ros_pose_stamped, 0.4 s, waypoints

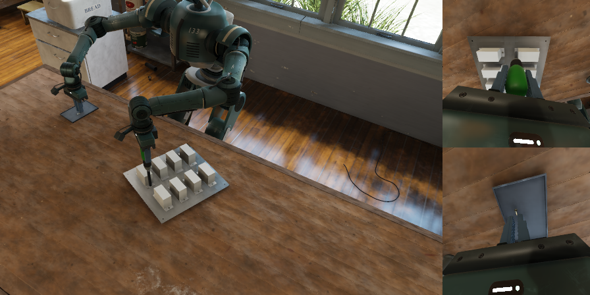R 494 -314 29, 0 0 -100, 6 -100 0, 8. L 576 262 176, 0 0 -100, -41 -91 0, 35. Base. Camera 1138 1023 1091, -58 -44 -68, -65 76 5
right_pose: {position: {x: 0.4945, y: -0.3138, z: 0.0286}, orientation: {x: 1.000, y: 0.028, z: 0.001, w: 0.002}}
right_gripper: {position: 0.0080}
left_pose: {position: {x: 0.5765, y: 0.2619, z: 0.1761}, orientation: {x: -0.977, y: 0.212, z: 0.002, w: 0.001}}
left_gripper: {position: 0.0346}
base: {forward: 0.0000, left: 0.0000, turn_left: 0.000}

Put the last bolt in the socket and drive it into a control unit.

right_pose: {position: {x: 0.4972, y: -0.3168, z: 0.0196}, orientation: {x: 1.000, y: 0.014, z: 0.001, w: 0.002}}
right_gripper: {position: 0.0090}
left_pose: {position: {x: 0.5764, y: 0.2625, z: 0.2033}, orientation: {x: -0.977, y: 0.213, z: 0.001, w: 0.000}}
left_gripper: {position: 0.0003}
base: {forward: 0.0000, left: 0.0001, turn_left: 0.000}
